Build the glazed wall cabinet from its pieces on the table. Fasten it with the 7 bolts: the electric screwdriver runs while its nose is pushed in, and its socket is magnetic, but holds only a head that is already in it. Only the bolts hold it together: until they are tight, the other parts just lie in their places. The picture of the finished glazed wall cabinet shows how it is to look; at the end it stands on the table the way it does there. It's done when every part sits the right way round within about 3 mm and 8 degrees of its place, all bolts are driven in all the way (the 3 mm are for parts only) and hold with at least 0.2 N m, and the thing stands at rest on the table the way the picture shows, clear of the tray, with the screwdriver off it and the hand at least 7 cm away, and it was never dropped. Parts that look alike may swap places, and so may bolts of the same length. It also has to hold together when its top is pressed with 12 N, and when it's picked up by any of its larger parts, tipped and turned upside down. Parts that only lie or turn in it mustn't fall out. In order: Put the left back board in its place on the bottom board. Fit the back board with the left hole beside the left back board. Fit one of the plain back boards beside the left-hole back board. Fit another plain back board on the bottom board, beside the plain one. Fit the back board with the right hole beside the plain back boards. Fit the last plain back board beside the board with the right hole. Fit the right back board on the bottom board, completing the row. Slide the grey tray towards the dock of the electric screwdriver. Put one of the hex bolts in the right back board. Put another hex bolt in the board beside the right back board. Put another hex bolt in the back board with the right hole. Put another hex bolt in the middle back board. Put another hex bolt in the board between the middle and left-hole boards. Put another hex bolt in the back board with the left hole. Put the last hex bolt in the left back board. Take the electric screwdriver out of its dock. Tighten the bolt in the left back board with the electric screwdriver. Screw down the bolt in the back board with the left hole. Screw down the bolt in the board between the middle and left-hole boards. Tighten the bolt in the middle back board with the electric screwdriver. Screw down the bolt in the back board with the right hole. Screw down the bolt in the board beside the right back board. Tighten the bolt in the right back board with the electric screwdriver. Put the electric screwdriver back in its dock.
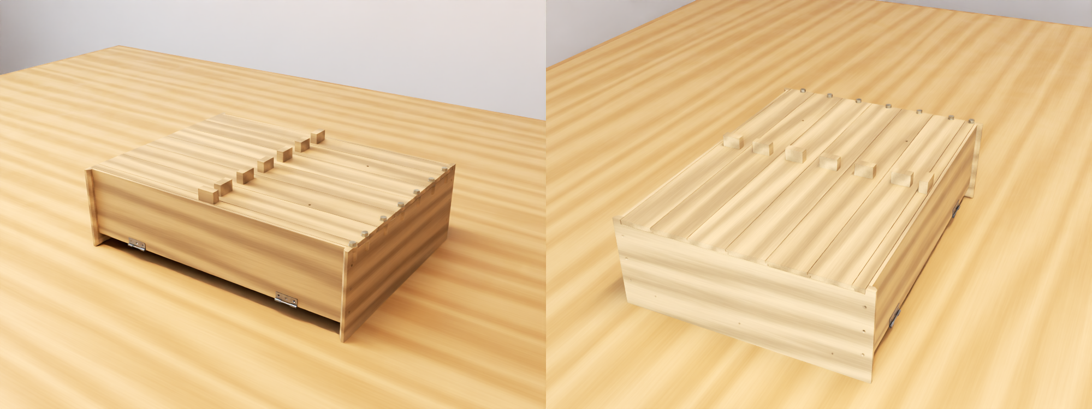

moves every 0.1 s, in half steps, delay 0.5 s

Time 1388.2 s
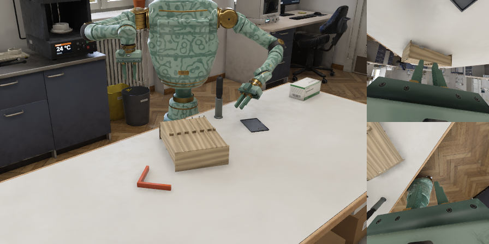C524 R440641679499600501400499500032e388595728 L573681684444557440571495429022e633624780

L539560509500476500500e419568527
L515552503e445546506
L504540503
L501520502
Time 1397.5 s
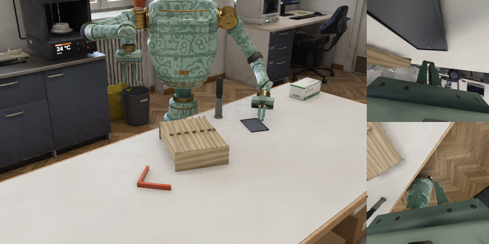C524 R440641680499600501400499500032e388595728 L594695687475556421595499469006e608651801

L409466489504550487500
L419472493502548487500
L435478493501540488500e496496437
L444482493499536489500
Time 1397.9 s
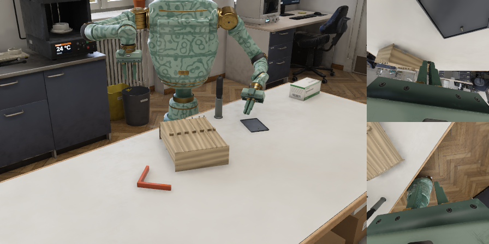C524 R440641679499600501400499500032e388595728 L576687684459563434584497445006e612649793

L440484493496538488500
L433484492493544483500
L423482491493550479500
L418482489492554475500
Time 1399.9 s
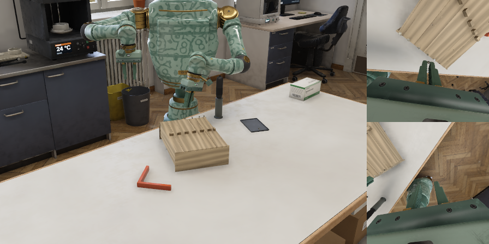C524 R440641679499600501400499500032e388595728 L502674672483597483425476439006e571634721

L474534493489518483500
L494538497
L503534501
L502520504
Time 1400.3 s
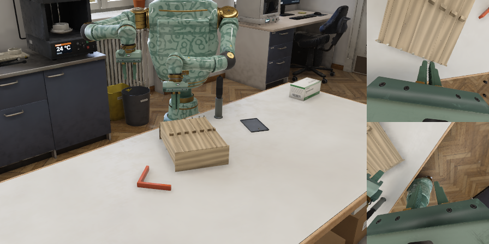C524 R440641679499600501400499500032e388595728 L490676668505595468406494466006e551629718

hold
L501502502
hold
hold
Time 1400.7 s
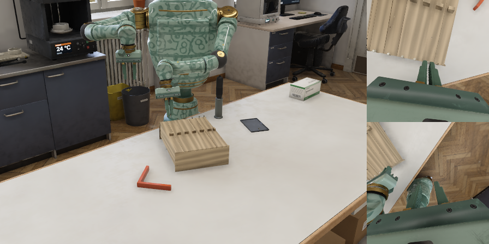C524 R440641679499600501400499500032e388595728 L486683666510592463403500474006e546629720

hold
hold
hold
hold
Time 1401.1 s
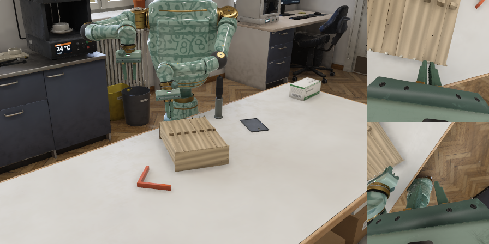C524 R440641679499600501400499500032e388595728 L487684667509592463403500474006e546630720

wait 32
L500502500502500499500
L502504499503500501500
L500504500503500501500
L501504502
hold
hold
hold
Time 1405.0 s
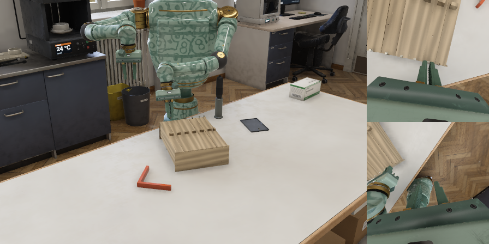C524 R440641679499600501400499500032e388595728 L487685667510593464403500474006e545630720

hold
hold
hold
hold
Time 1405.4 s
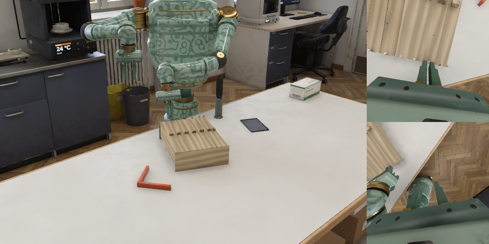C524 R440641679499600501400499500032e388595728 L487686666509593465403500474006e545630720

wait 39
L499500503
L499502503
hold
hold
hold
hold
L502500499
hold
L502500499
hold
L502500499
hold
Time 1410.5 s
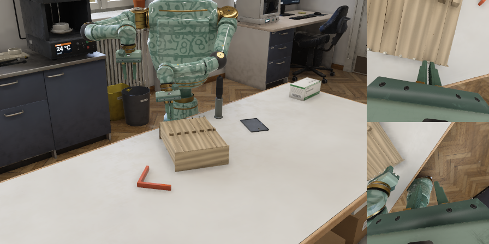C524 R440641679499600501400499500032e388595728 L487686667509593465403500474006e545630720

L500502500
hold
L499500503
hold
L501500502
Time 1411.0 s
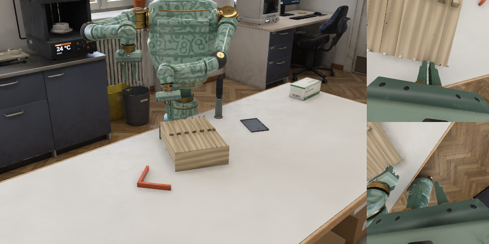C524 R440641679499600501400499500032e388595728 L487686666509593465403500474006e545630720

hold
L501502502
L501504502
hold
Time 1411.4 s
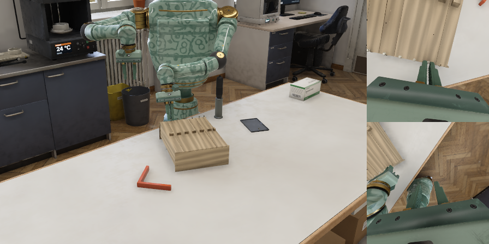C524 R440641679499600501400499500032e388595728 L487687666509593465403500474006e545630720

L500502500
L500502500
L501502502
L501504502
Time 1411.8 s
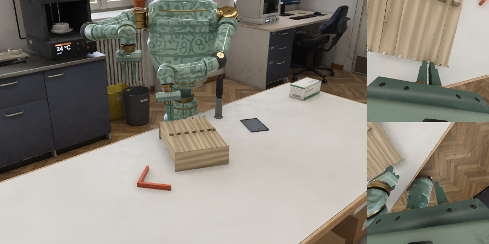C524 R440641679499600501400499500032e388595728 L487687667509593465403500474006e545630720

hold
hold
hold
L499504503
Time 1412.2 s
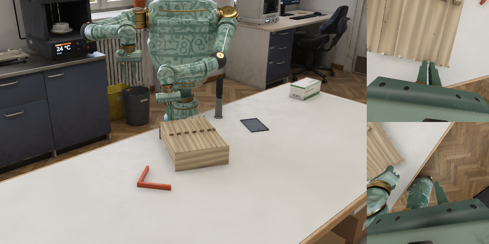C524 R440641679499600501400499500032e388595728 L487688666509593465403500474006e545630720

hold
L498502501
hold
hold
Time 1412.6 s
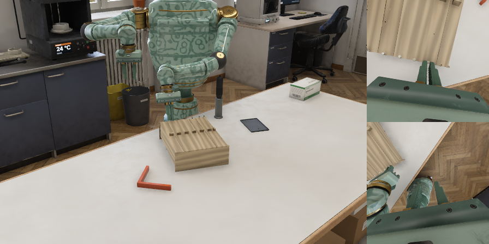C524 R440641679499600501400499500032e388595728 L487688667509593464403500474006e545631720

L501502502
hold
hold
hold
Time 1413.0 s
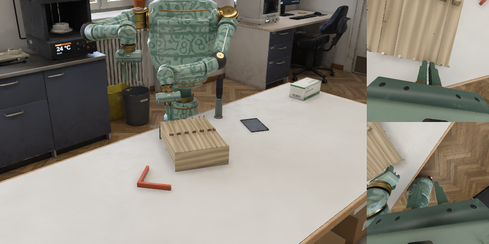C524 R440641679499600501400499500032e388595728 L487688667509593465403500474006e545630721

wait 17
L501500502
hold
L503500501
hold
L503502501
hold
hold
L503502501
hold
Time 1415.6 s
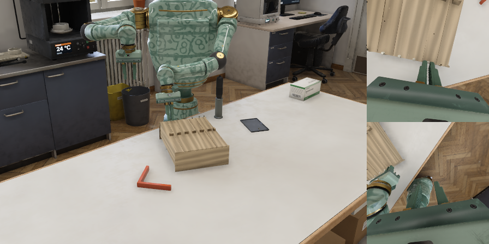C524 R440641679499600501400499500032e388595728 L487688667509593465403500474006e545631720

hold
L501502502
hold
L503502501
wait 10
L503502501500500500514
L503502501500500500506
hold
hold
hold
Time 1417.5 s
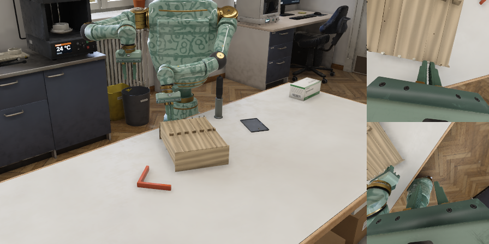C524 R440641679499600501400499500032e388595728 L487688667509593465403500474006e545631721

hold
hold
hold
hold
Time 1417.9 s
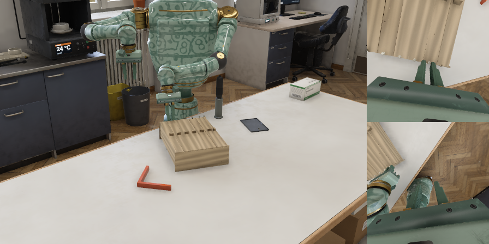C524 R440641679499600501400499500032e388595728 L487688667509593465403500474012e545631721

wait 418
L500498500
L500486500
L503472501
L512456501502506495500
L522444502503512492500
L549456504504526482500
L581478505508542471505
L596492502509550466500e574492486
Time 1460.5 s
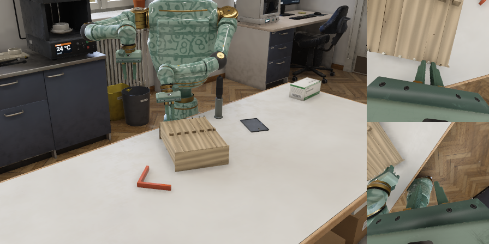C524 R440641679499600501400499500032e388595728 L487685667509593465403500474012e546630720

L599496500511552465500
L599498500511552465500
L598498501511550465500
L598498501511550465500
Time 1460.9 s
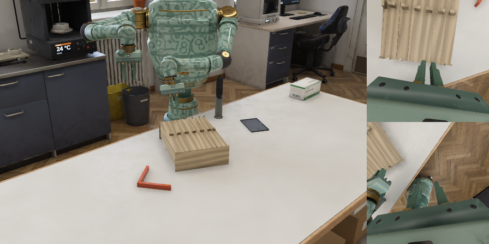C524 R440641679499600501400499500032e388595728 L497677667514593465401512493017e555629718

L599500500511552465500
L600502502511552465500
L598500503511550465504
L599498500509550466500
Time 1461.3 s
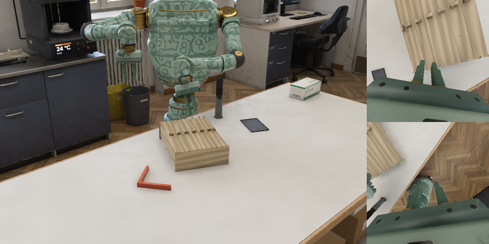C524 R440641679499600501400499500032e388595728 L515676667522591464409533527017e567628716

L598496498509550466500
L598498498509550466500
L597498499509550466500
L594496498509550466500
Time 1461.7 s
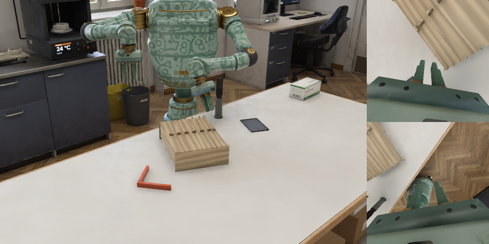C524 R440641679499600501400499500032e388595728 L536677667530587461437549560017e583626718

L594494498509552466500
L594496498509552466500e569462541
L593498501509550466504
L592496499509550466500
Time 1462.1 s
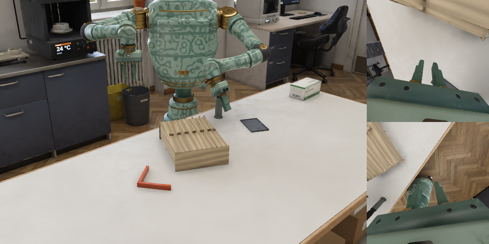C524 R440641679499600501400499500032e388595728 L559676666536580453482556581021e604621725

L590496500509552466500
L590494503509552466500
L590494505510550468500
L590494503510550468500
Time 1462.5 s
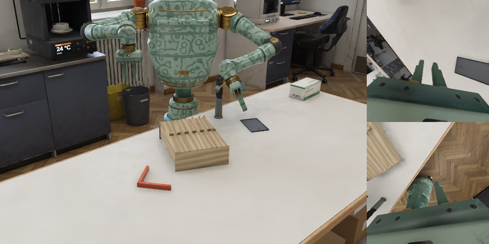C524 R440641679499600501400499500032e388595728 L579675666536575444528549583025e618614734

L590494500509552466500
L584496501508550469500
L577496500508544471500
L561496500506536477500
